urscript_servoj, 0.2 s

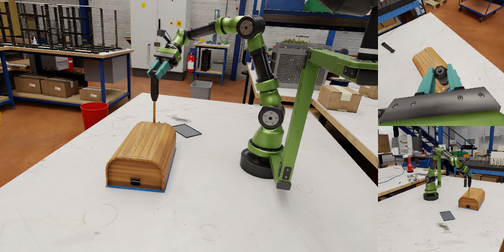R joints 14 18 -17 88 24 104 41, 450 -34 315, 32 72 -62, 91 -40 0, 31. Camera 163 890 493, 14 -92 -37, -98 -18 7
servoj([0.2375, 0.3110, -0.2902, 1.5371, 0.4238, 1.8144, 0.7183])
rq_move(171)

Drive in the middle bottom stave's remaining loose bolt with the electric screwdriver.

servoj([0.2372, 0.3133, -0.2897, 1.5431, 0.4268, 1.8095, 0.7164])
rq_move(255)
